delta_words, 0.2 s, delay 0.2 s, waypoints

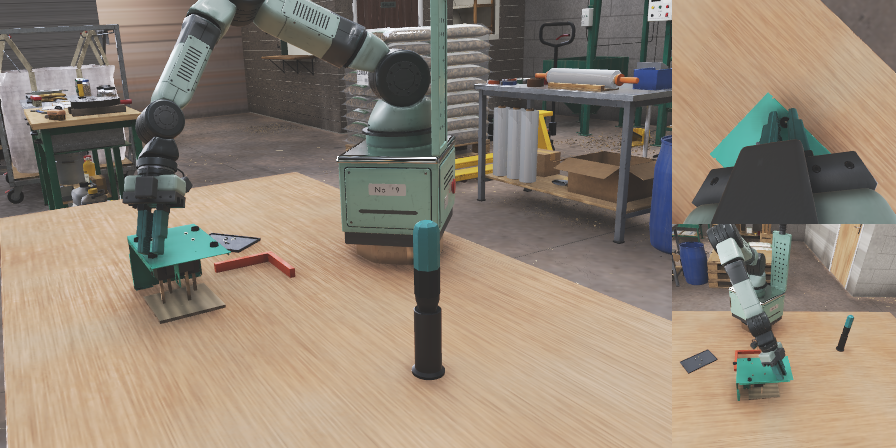R -336 336 1036, -6 88 -47, -99 0 13, 15. Camera 479, -2 29 96, 100 5 0

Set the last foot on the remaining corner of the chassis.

R down 1 away 1 close 2
